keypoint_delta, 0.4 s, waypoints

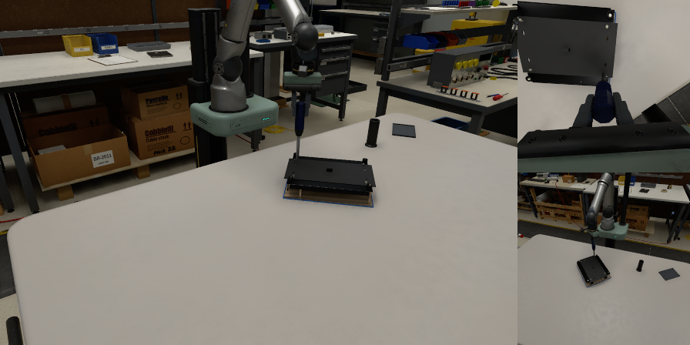R 134 357 1115, 0 100 0, -100 0 3, 29. Base. Camera 576, 0 46 89, 100 -1 0

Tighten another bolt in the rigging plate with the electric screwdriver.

R500500500473500501529500499
